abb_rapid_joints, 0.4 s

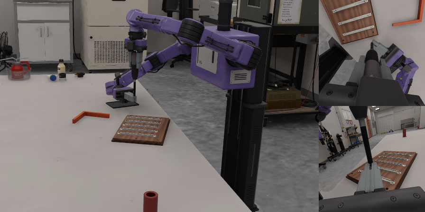R joints 39 50 119 87 -2 -81 98, 457 -96 92, -17 98 0, 98 17 0, 3. L joints 112 3 85 79 77 110 -106, 455 -85 256, 0 0 -100, 57 -82 0, 31. Torso joints 687. Base. Camera 1130 1771 667, -38 -88 -29, -92 39 4
T_ROB_R: MoveAbsJ [38.6,50.0,119.0,87.1,-1.6,-80.5,97.7], vmax, fine, tool0;
T_ROB_R: g_MoveTo 2.9;
T_ROB_L: MoveAbsJ [112.2,2.9,84.7,78.6,77.0,110.1,-105.8], vmax, fine, tool0;
T_ROB_L: g_MoveTo 31.4;
Set_torso [687.3];
Set_base [0.0,0.0,0.0];

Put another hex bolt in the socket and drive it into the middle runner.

T_ROB_R: MoveAbsJ [38.5,49.9,119.1,87.1,-1.1,-80.8,97.6], vmax, fine, tool0;
T_ROB_R: g_MoveTo 5.5;
T_ROB_L: MoveAbsJ [112.6,2.8,84.7,78.5,77.1,110.5,-106.1], vmax, fine, tool0;
T_ROB_L: g_MoveTo 21.9;
